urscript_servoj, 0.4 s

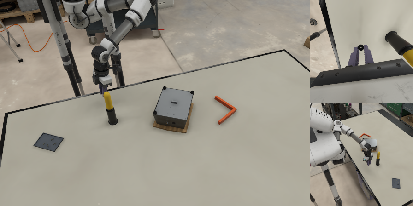R joints -74 108 107 140 89 57 8, 559 16 89, 5 -14 -99, 94 34 0, 17. Torso joints 637. Base. Camera 1526 21 954, -67 18 -72, 30 95 -4
servoj([-1.2950, 1.8831, 1.8639, 2.4368, 1.5596, 1.0022, 0.1382])
rq_move(216)
set_torso([0.637])
set_base([0.000, 0.000, 0.0000])

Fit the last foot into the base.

servoj([-1.5769, 1.7911, 1.8080, 2.2574, 1.3634, 0.9500, 0.5308])
rq_move(254)
set_torso([0.635])
set_base([0.000, 0.000, 0.0001])
